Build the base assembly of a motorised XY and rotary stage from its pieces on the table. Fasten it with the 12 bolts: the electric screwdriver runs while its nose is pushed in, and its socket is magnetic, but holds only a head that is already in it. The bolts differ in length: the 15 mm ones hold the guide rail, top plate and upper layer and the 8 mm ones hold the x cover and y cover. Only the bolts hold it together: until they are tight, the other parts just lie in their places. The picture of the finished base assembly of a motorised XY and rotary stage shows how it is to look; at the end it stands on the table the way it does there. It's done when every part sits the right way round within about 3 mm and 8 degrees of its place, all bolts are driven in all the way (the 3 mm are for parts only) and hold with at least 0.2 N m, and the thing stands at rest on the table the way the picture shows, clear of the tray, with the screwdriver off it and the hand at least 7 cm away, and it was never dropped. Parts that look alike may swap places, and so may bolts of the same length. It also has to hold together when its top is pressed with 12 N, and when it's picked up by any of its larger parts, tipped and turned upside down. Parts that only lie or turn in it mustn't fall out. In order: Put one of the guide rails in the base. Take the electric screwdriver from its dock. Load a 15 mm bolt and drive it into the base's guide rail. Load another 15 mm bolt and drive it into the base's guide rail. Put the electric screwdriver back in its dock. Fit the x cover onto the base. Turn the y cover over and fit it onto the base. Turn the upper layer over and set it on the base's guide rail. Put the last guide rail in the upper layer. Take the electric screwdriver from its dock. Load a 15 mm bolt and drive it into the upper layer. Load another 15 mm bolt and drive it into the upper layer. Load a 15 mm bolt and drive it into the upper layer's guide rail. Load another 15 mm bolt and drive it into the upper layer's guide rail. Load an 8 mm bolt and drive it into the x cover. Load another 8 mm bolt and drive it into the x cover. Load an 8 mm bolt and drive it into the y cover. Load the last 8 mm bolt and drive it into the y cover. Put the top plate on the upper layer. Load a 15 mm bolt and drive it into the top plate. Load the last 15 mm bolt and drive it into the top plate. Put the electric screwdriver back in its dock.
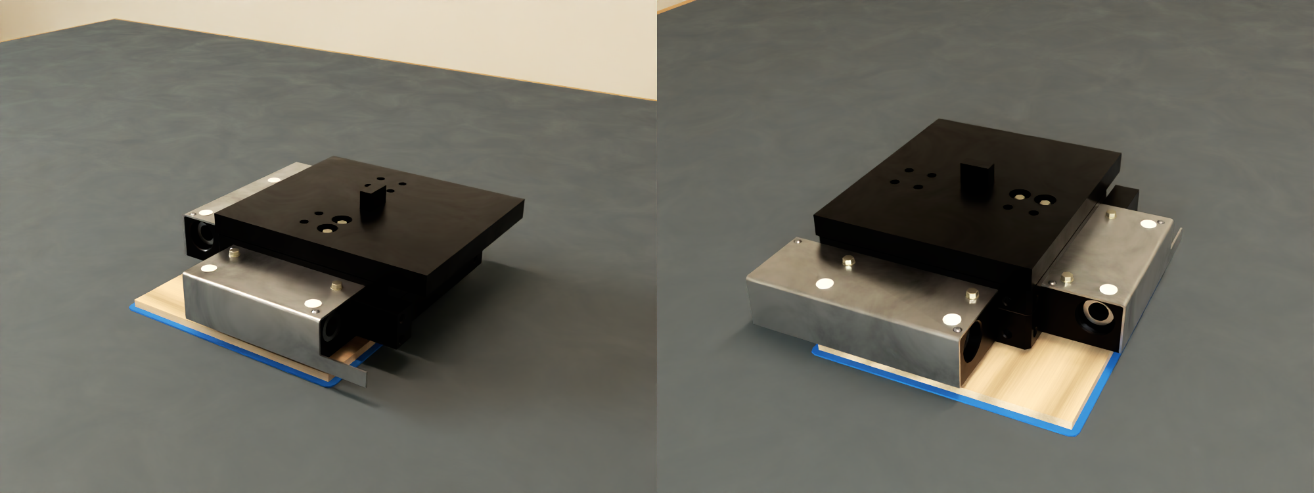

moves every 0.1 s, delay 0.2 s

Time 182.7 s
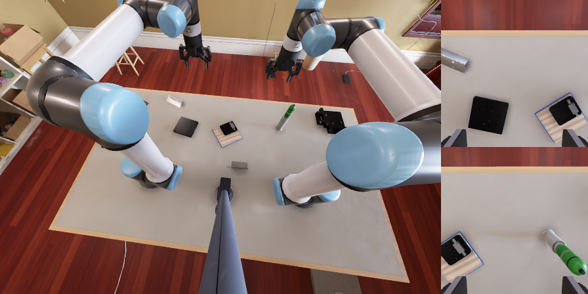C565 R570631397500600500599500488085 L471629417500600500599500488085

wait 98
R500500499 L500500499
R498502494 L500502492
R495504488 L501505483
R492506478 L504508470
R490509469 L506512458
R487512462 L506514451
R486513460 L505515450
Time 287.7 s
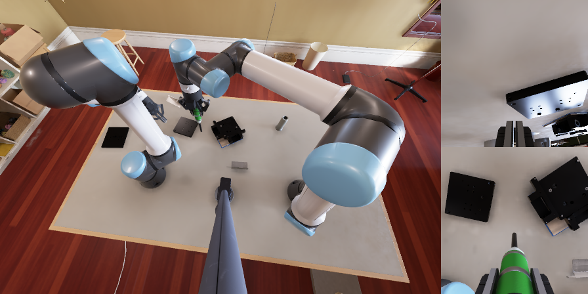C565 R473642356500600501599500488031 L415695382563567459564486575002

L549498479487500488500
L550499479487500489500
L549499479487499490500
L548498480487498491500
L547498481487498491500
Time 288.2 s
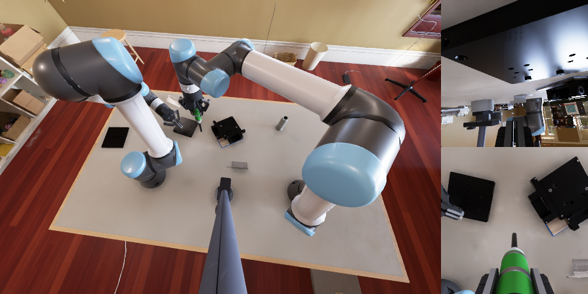C565 R473642356500600501599500488031 L442694370574540446563489577002

L545498483487499492500
L538497485490499494500
L528495488493498497500
L517496491
L508497495499499499500
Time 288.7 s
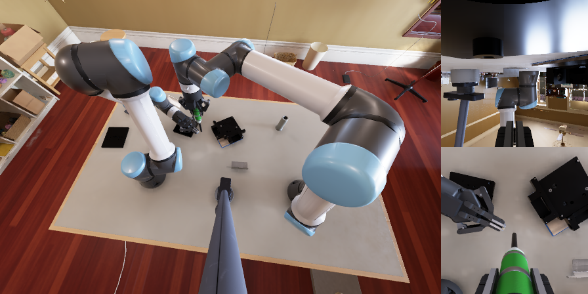C565 R473642356500600501599500488031 L466692361578517440561498579002

L503499498
hold
hold
L500500500
hold
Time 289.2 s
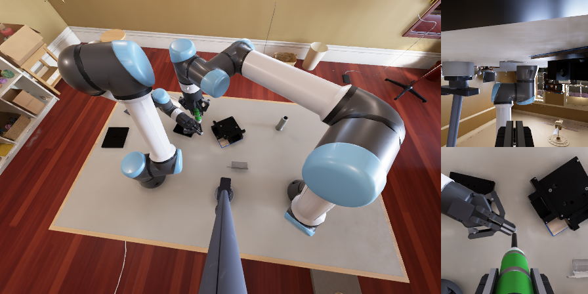C565 R473642356500600501599500488031 L471691358579514441560500580002

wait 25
R500500500
R500503500
R500506500
R500507500
R501507500 L500499500
R501506500
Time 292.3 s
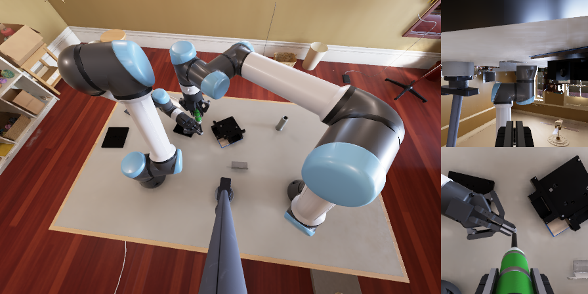C565 R473644356501600501599500488031 L471691358579514441560500580002

R500504500 L500500500
R500505500
R500506500
R501506500
R500506500
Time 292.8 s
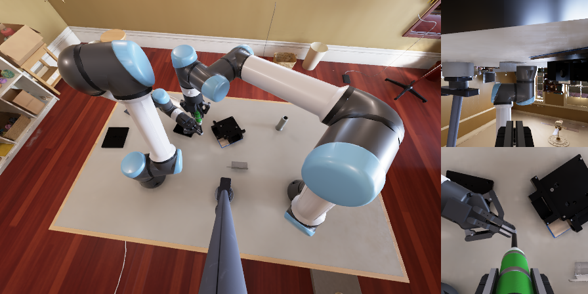C565 R473647356500600501599500488031 L471691358579514441560500580002

hold
R500503500
R501501500
R501500500
R500500500
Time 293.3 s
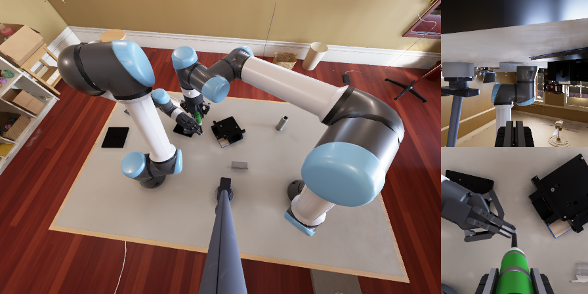C565 R473647356500600501599500488031 L471691358579514441560500580002

R500501500
hold
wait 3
R501501500 L500500500500500500506
R501499500
hold
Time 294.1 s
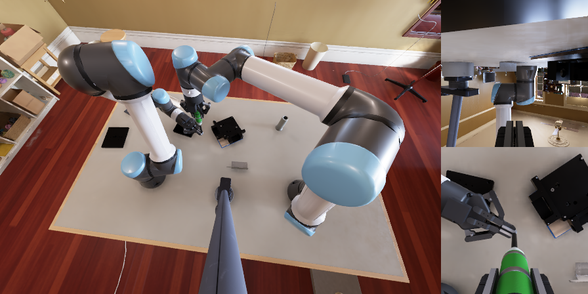C565 R473647356500600501599500488031 L471691358579514441560500580002

R500498500
R500496500
R500492500
R499488500
R500487500
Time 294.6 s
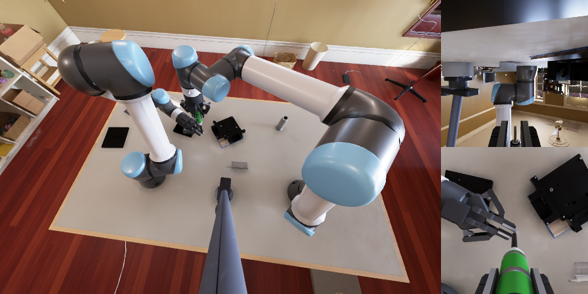C565 R474647356500600501599500488031 L471691358579514441560500580012

R500490500
hold
R500499500
hold
hold
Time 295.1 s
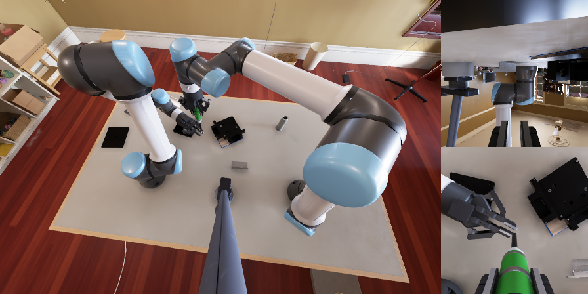C565 R474642356500600501599500488031 L471691358579514441560500580012

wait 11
L499500501
L496499504
L491498507501501500500
L486495510506505501500
L484492513511508502500
L485490512516511504500
L486489510519514505500
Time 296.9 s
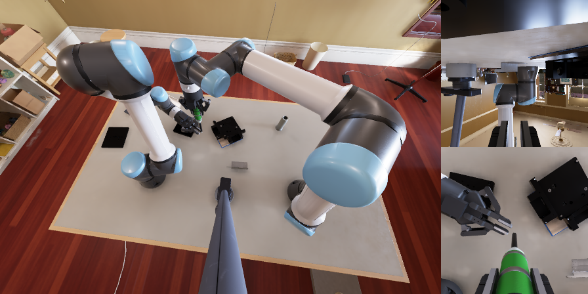C565 R474642356500600501599500488031 L468690361577517439562497578012

R501499501 L488488509521515506500
R504500502 L489487510522515507500
R513504504 L489488510521514507500
R524507507 L488488509521514507500
R534508510 L488488508521514508500
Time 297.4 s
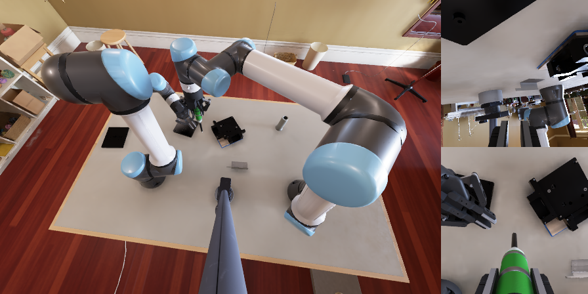C565 R474642357501600501599500488031 L460684367559546434580480557012

R540509513 L488487509522514508500
R542511514 L488487509521513508500
R542512514 L488487509521512509500
R542512514 L488487510522512509500
R538512513 L489487510521511509500
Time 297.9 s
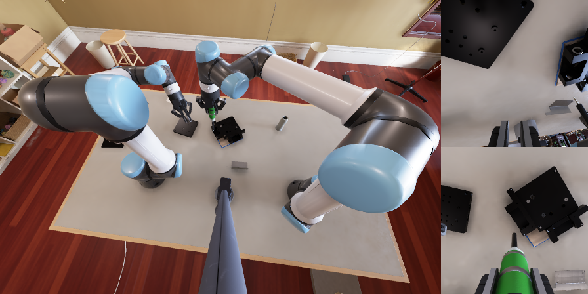C565 R492647363500600501599500488031 L453677372534577446594476525012

R529514509 L489487510521510510500
R519515505 L488487510522510510500
R510514503 L488487510521509509500
R504512501 L489488509519507509500
R500507500 L492491506515505507500
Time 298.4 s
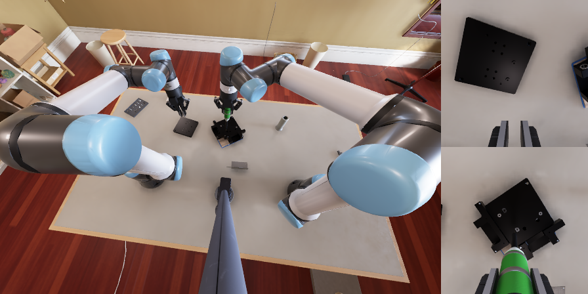C565 R510655368500600501599500488031 L447670377511597477599488498012

R500504500 L495494504510503504500
R500501500 L498497502505502502500
hold
hold
hold
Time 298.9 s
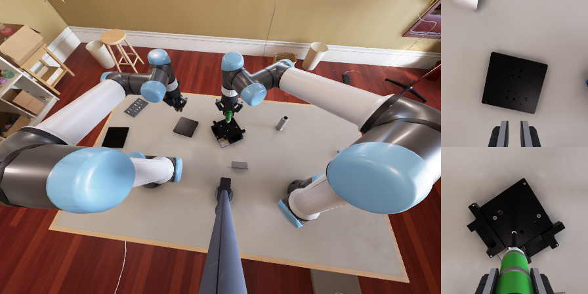C565 R511659369500600501599500488031 L443665381500600500599500488012

hold
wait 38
R500501499
R500502499
R500502499
R500502500
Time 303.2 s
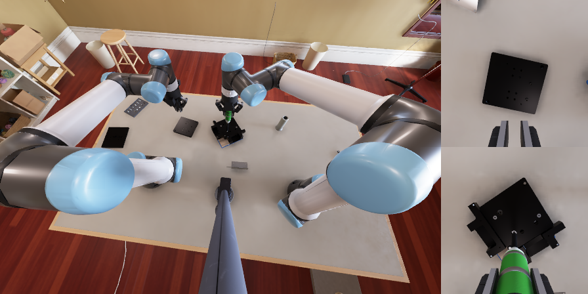C565 R511660368500600501599500488031 L443665381500600500599500488012

hold
R500500500
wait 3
R500500500
R500502500
R500504500
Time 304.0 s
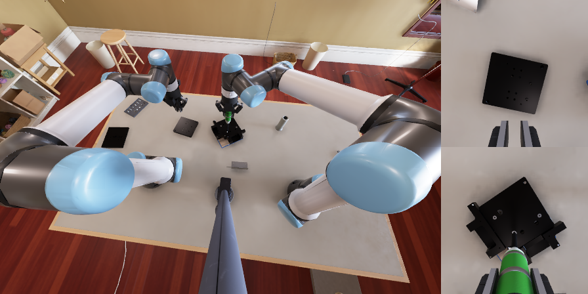C565 R511661368500600501599500488031 L443665381500600500599500488012

R500505500
R500505500
R500505500
R500505500
R500505500
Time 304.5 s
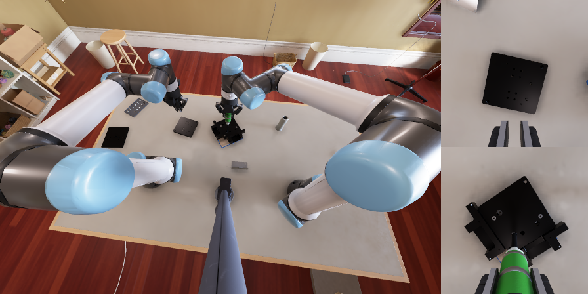C565 R511664368500600501599500488031 L443665381500600500599500488012

R500505500
R500505500
hold
hold
hold
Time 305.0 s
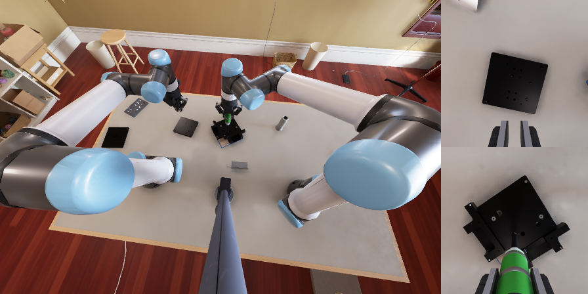C565 R511665368501600501599500488031 L443665381500600500599500488012

R501504500
hold
R500504500
hold
R500504500
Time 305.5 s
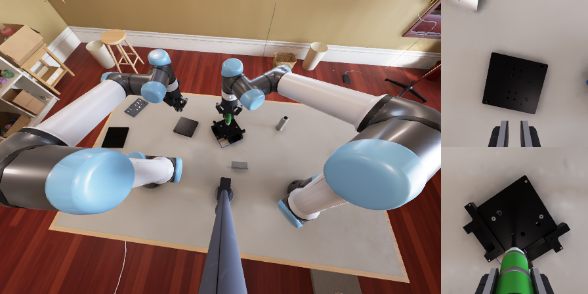C565 R511665368500600501599500488031 L443665381500600500599500488012

hold
hold
hold
hold
hold
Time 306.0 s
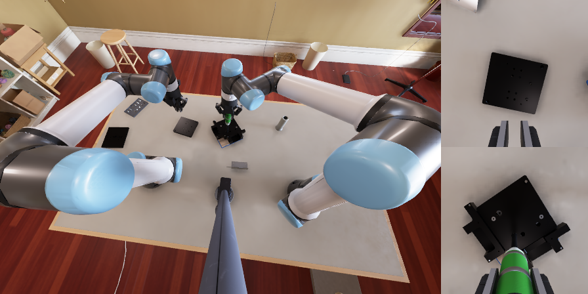C565 R511665368500600501599500488031 L443665381500600500599500488012

hold
R500504500
R500505500
hold
hold
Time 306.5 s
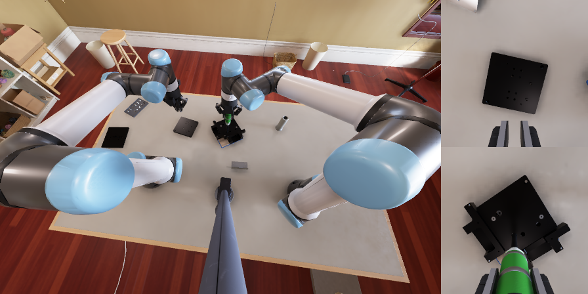C565 R511666368501600501599500488031 L443665381500600500599500488012

R501504500
R501505500
hold
hold
hold
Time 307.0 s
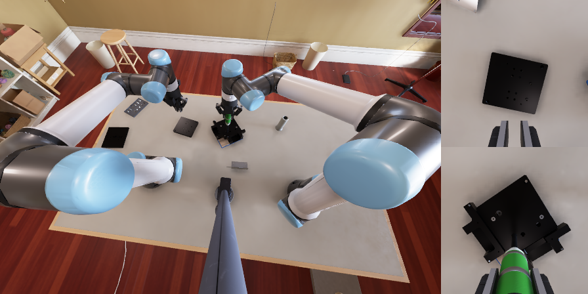C565 R511666369500600501599500488031 L443665381500600500599500488012

R500505499
hold
hold
R500505500
hold
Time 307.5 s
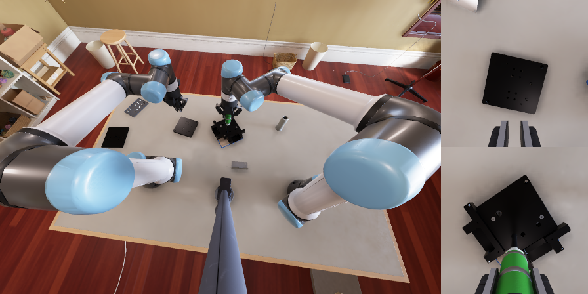C565 R511666368500600501599500488031 L443665381500600500599500488012

hold
R501505500
hold
hold
R500505499
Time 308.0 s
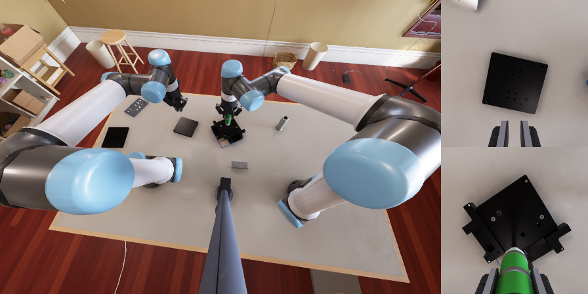C565 R511666369500600501599500488031 L443665381500600500599500488012

hold
R500506500
hold
hold
R501505499
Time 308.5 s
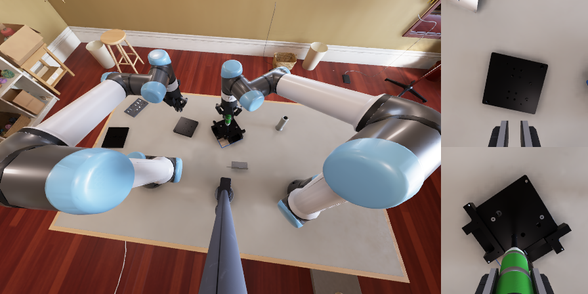C565 R511667369501600501599499488031 L443665381500600500599500488012

hold
hold
hold
R500506500
hold
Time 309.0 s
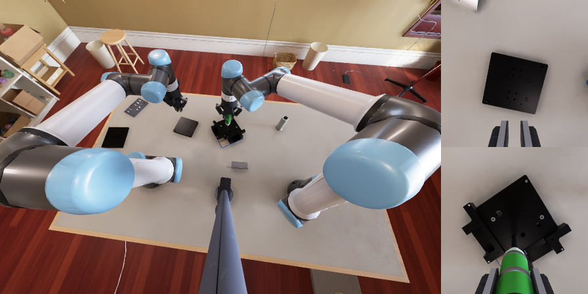C565 R511667368500600501599500488031 L443665381500600500599500488012

hold
R501505499
hold
hold
R500505500
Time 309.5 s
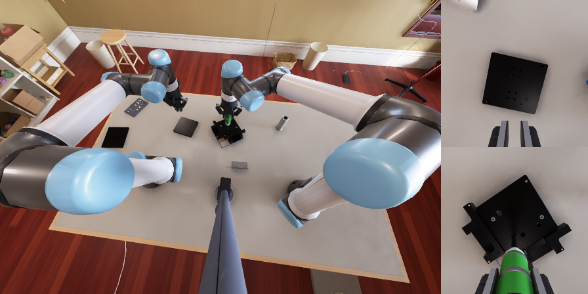C565 R511667368500600501599500488031 L443665381500600500599500488012

hold
hold
hold
hold
hold
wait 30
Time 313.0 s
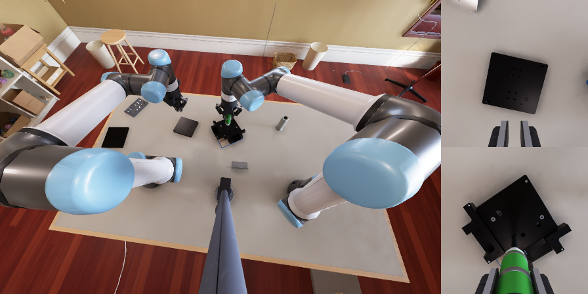C565 R511667369500600501599500488031 L443665381500600500599500488012

hold
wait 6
R501504499 L497501502500499500497
R501502499 L491503506500496500500
R500499500 L482505511500493499500
R500498500 L472507518501489499500
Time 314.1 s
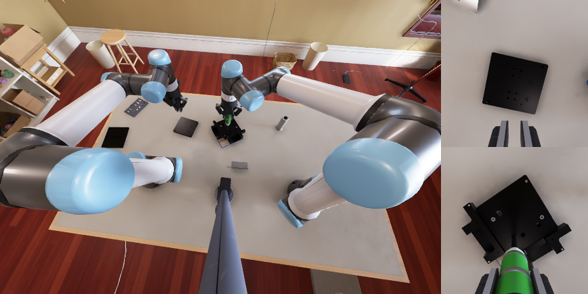C565 R511666368500600501599500488031 L443665381500600500599500488011

R500495500 L464509523501486499500
R501490500 L460511525501484499500
R501481500 L458512525501483498500
R500477499 L458511525501484499500
R499476499 L457511525501483499500
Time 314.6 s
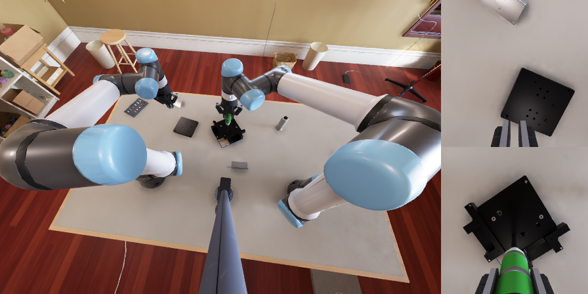C565 R511664368500600501599500488031 L427670391502600501599498510008

R498475499 L458511526501483499500
R496476499 L458511527502484499500
R490478498 L458512527502484499500
R484481495 L459511527501483499500
R477485492 L459510527501483500500
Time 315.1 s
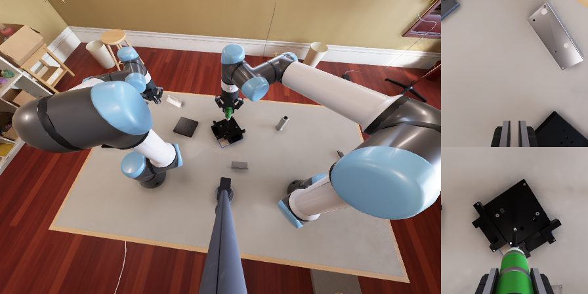C565 R510651368500600501599500488031 L403676405505600503591494540008

R473488491 L458510528502484500500
R470490490 L458510528502484499500
R469490490 L459511528501484499500
R469490491 L459511527501483499500
R468489491 L462513524502484499500
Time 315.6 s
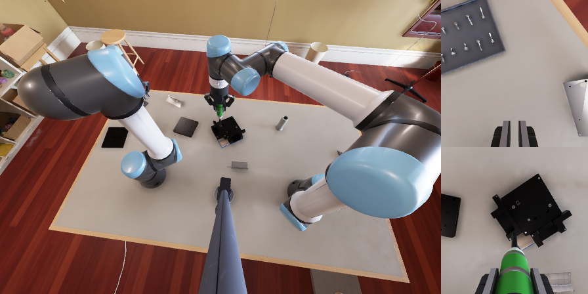C565 R498644364501600501599499488031 L381681420506600507574491566008

R468490489 L466517522502486499500
R469490489 L473524518502489500500
R473492491 L485533511501494500500
R479493494 L495533504501497500500
R486495496 L499527500
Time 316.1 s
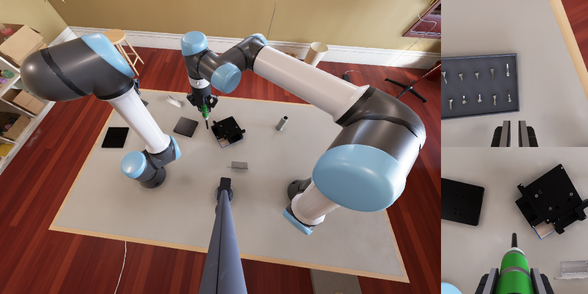C565 R481638358501600501599499487031 L361690432506599510553488584008

R492497498 L501515500
hold
R499499500 L501501500
hold
hold
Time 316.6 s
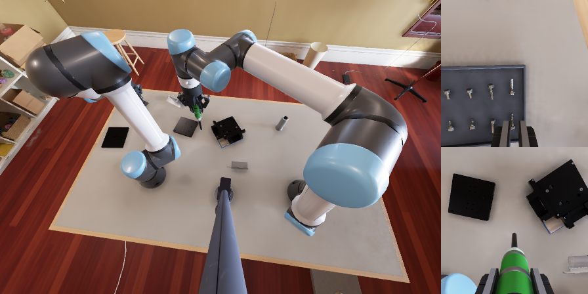C565 R474636356501600501599500488031 L360702433506599511551487585008

hold
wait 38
L499503500500499500500
L499507500500498500500
L499510500500497500500
L499511500500497500500
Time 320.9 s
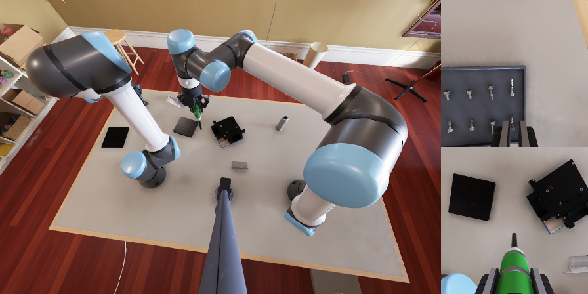C565 R474636356500600501599500488031 L359703433506599511550487585008

L499511500500498500500
L499509500
L500506500
L500504500
hold
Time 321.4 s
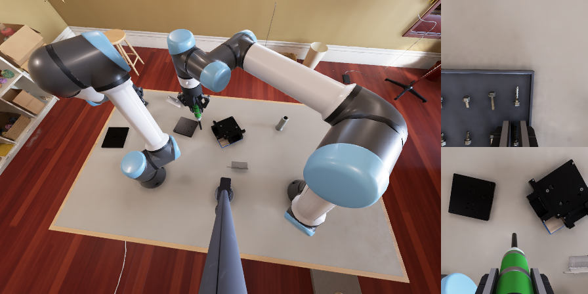C565 R474636356500600501599500488031 L359708433506599511547487587008

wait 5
L499501499
L498501497
L498501496
L499501496
L499501497
L500502499498500501500
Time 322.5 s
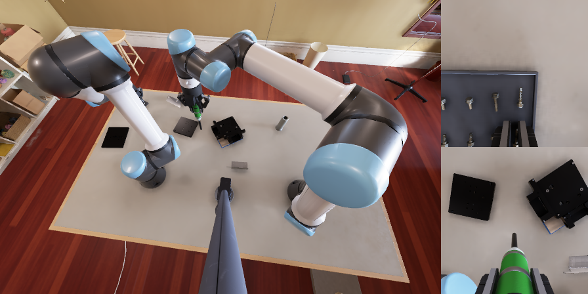C565 R474636356500600501599500488031 L358708432506599511547487587008

L500502500495499503500
L501503501493499504500
R500499500 L501503502492500504500
L500502501494500503500
hold
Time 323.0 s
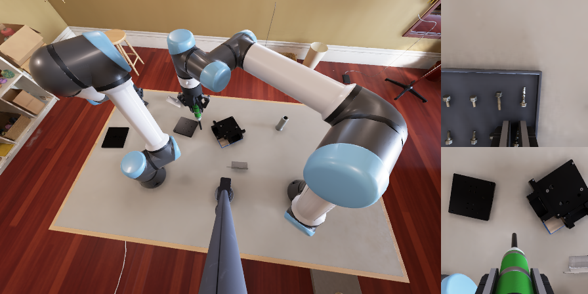C565 R474636356500600501599500488031 L358708432502600506547494588008

hold
hold
hold
hold
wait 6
L500502500500500500497
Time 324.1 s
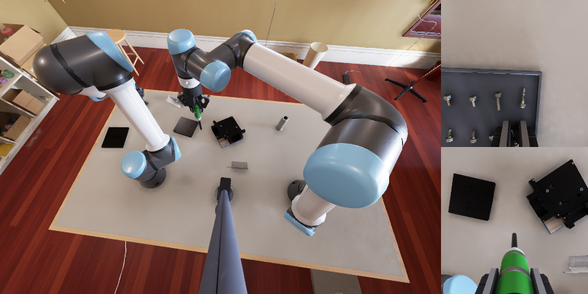C565 R474636356500600501599500488031 L358709432500600500547500588008

hold
hold
hold
hold
hold
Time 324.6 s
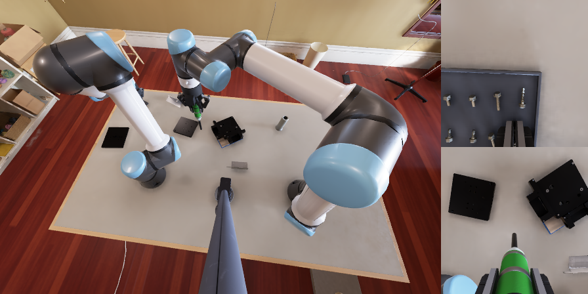C565 R474636356500600501599500488031 L358709433500600500547500588002

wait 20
R500501500 L500500500
R500503500 L500497500
R500506500 L499490500
R499508500 L499482501
R499510500 L503478498499500499500
R500511500 L510477494498502497500
